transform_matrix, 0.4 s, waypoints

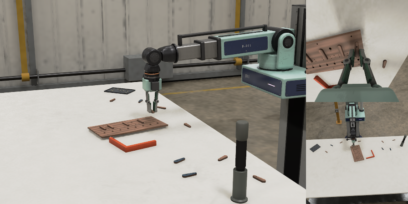R 653 -1 64, 0 -1 -100, -100 -1 0, 14. Base. Camera 1272 1816 601, -31 -91 -26, -95 33 -1
matrix: 0.013 -1.000 0.001 0.653 -1.000 -0.013 -0.006 -0.001 0.006 -0.001 -1.000 0.064; gripper: 0.014
base: 0.000 0.000 0.000

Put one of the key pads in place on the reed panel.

matrix: 0.212 -0.977 0.002 0.643 -0.977 -0.212 0.000 0.053 0.001 -0.002 -1.000 0.047; gripper: 0.000
